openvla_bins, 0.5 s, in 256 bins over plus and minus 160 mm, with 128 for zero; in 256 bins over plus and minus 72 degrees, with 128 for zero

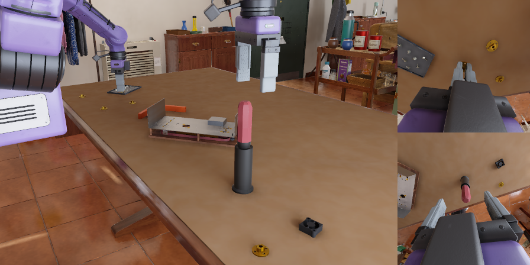R 112 -105 713, 2 94 35, 33 33 -89, 94. L -330 -187 1504, 1 94 34, 4 34 -94, 10. Base. Camera 1155, -2 -94 -35

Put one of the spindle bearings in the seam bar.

128 128 128 128 128 128 255 209 132 104 129 164 141 1 128 128 128
